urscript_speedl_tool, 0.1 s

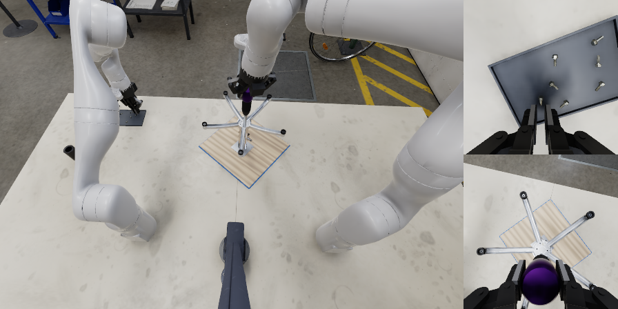R 49 469 497, -8 94 34, 98 2 19, 37. L -457 774 706, 0 100 0, -93 0 36, 9. Camera 1570, 0 86 51, 100 0 0

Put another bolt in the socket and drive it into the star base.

speedl(in_tool([0.000, 0.000, 0.000, 0.00, 0.00, 0.00]), a=5) # right
rq_move(175) # right
speedl(in_tool([0.002, 0.000, 0.026, 0.00, 0.00, 0.00]), a=5) # left
rq_move(226) # left
